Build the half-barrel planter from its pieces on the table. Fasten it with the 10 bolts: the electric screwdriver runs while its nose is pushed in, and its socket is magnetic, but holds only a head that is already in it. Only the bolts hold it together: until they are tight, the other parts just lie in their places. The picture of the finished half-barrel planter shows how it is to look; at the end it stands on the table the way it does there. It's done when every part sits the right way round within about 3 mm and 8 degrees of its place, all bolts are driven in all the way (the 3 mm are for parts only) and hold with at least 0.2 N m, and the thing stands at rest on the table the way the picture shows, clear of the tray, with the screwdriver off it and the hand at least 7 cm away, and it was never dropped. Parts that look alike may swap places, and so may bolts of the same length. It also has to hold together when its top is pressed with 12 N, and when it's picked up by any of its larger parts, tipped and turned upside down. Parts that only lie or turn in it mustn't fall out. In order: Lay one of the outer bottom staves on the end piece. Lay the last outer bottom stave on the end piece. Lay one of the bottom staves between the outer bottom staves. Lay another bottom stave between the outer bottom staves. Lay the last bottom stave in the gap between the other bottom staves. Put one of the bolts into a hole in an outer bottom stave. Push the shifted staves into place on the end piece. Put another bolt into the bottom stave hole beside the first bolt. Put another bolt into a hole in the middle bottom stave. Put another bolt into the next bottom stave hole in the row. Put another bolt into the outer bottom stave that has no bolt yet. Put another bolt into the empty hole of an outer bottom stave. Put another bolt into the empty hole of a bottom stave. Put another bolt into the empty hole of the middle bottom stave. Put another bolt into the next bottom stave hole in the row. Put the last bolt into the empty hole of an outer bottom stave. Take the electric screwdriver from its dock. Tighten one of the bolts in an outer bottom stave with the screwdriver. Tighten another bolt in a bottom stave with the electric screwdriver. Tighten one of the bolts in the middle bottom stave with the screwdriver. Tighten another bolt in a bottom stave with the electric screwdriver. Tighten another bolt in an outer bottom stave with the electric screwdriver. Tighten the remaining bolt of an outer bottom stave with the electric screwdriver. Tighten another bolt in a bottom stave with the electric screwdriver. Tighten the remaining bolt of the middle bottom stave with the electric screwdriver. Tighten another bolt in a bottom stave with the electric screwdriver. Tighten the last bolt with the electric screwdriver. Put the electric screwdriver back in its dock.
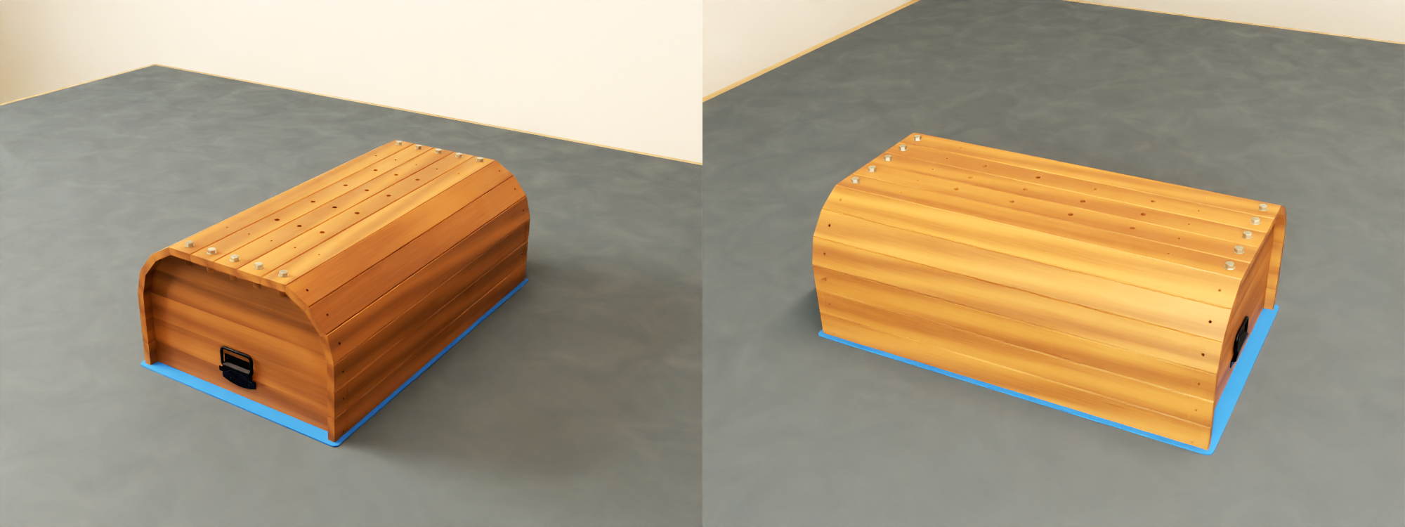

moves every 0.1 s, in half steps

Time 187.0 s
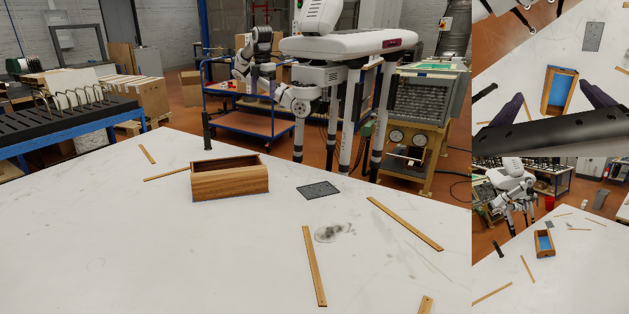C525 R525573555500600500553500415110e506559632

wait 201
R500502500
hold
Re496490506
hold
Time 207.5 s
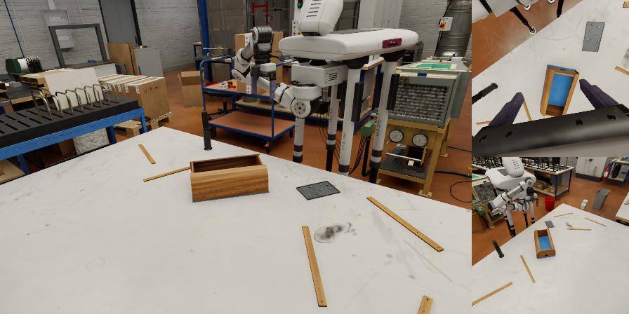C525 R525573555500600500553500415110e506558632

Re494482510
Re494484510
Re492478511
Re494482510
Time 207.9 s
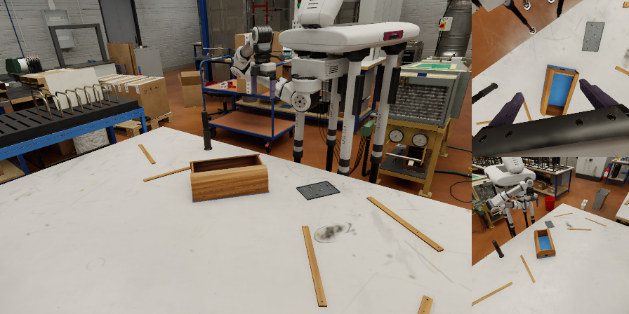C525 R525573555500600500553500415110e505555634

Re494482510
Re495482509
Re495480509
hold
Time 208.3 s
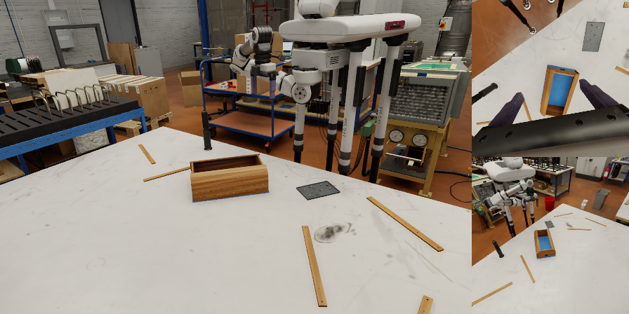C525 R525573555500600500553500415110e504551636

Re496482506
Re496482506
R500496500
Re495488504
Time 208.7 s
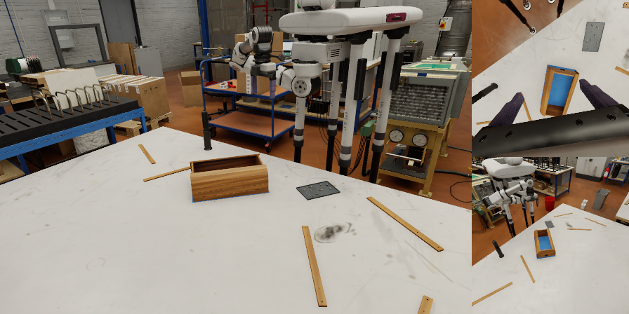C525 R525573555500600500554500416110e503548637

hold
hold
hold
hold
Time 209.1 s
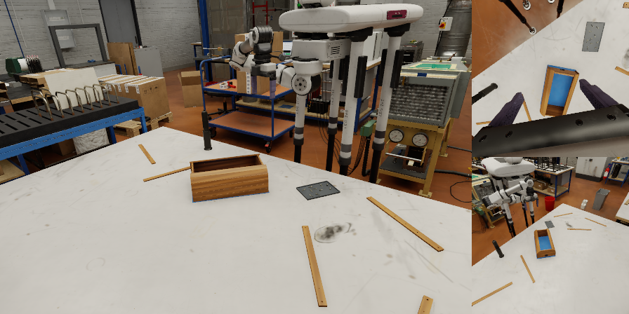C525 R525573555500600500554500416110e503547637

hold
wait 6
B500501501
B500504502
B500509505
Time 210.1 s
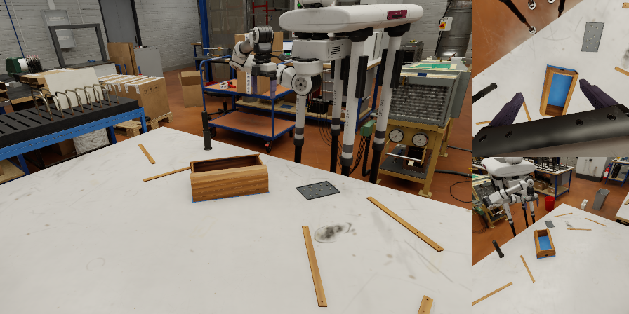C525 R526573554500600500554500416110e503547636

B500515508
B500520512
B500525515
B501529517
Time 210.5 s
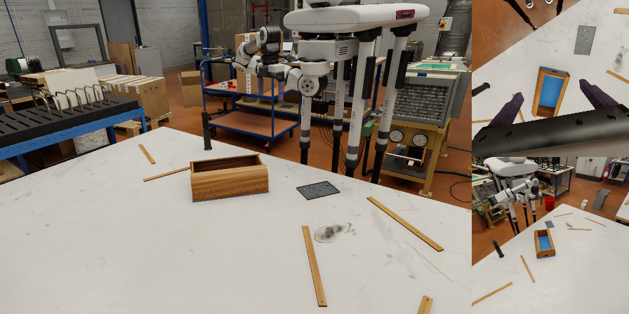C525 R533573543500600500557500418110e507547626

B501533519
B500537521
B500540523
B500542525
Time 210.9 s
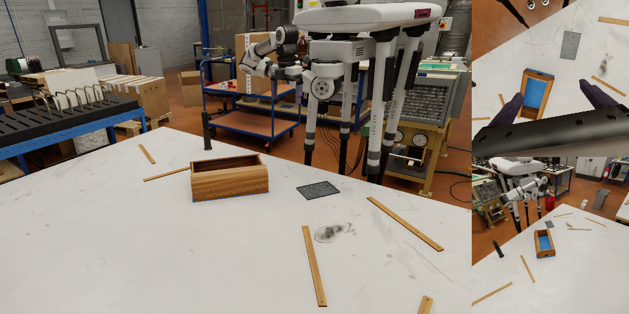C525 R546573524500600500562500421110e515547607

B500544526
B499545526
B500545526
B500545526
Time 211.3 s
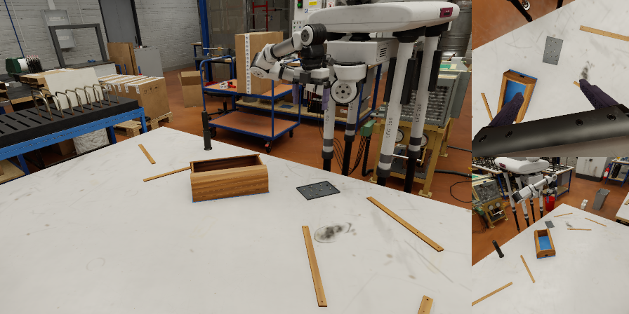C525 R564573503500600500568500426110e526547583

B500544526
B500542525
B500540524
B500538522
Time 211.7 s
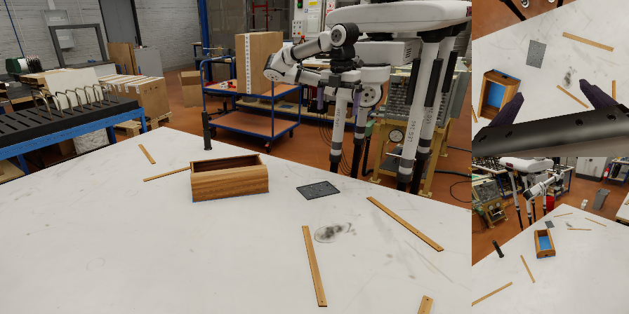C525 R581573484500600500573500431110e538547561

B500535520
B500530518
B500526515
B500521513
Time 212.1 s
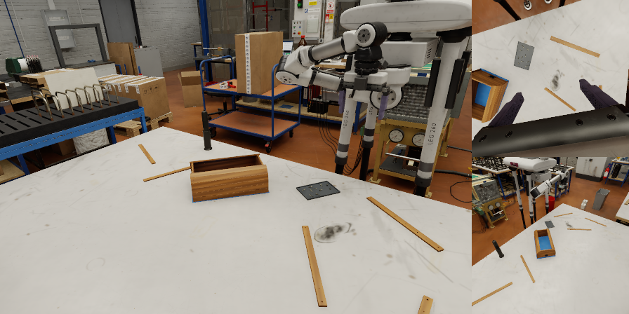C525 R594573472500600500576500435110e549547545

B500517510
B500511507
B500506503
hold
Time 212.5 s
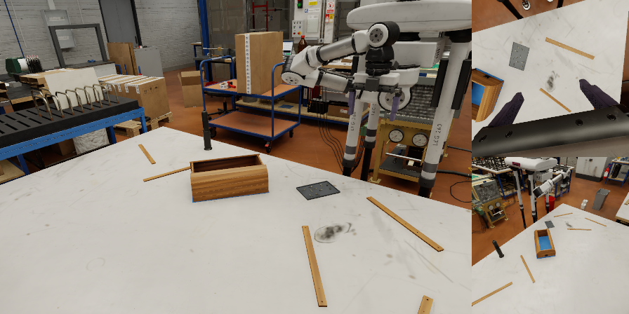C525 R599573468500600500577500436110e553547539

hold
hold
hold
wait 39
R501502497500500500460
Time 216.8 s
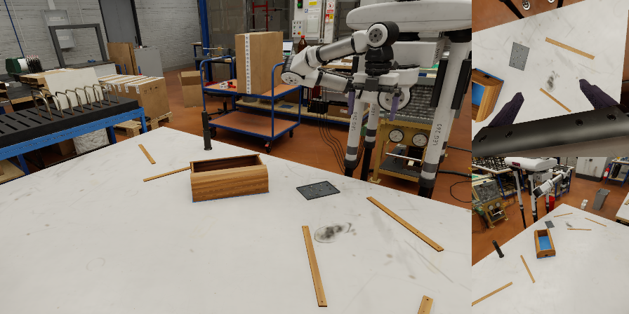C525 R599573468500600500577500436110e553547540

R502514486498500501460e505482502
R503530470496500502460e508470498
R503548447495500504500
R504564431494500505460
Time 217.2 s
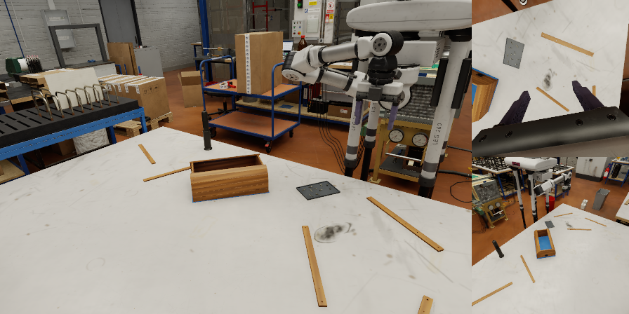C525 R600580461498600498577501436076e553543537

R505574420490500507500e486504434
R506578417488500508500
R507578414487500511500
R506576412487498511500
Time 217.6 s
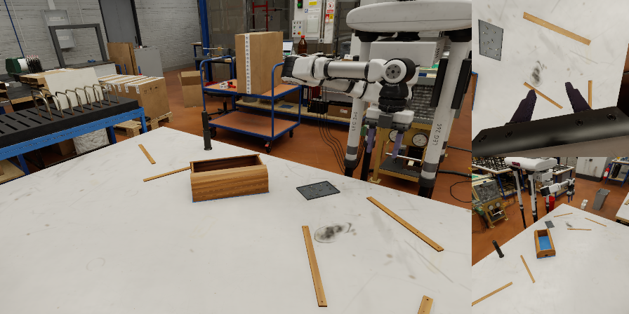C525 R601597444492599492577501436057e550544523

R506576412485498510500
R505578413485500510500
R505578413486500511500
R506578412486500511500
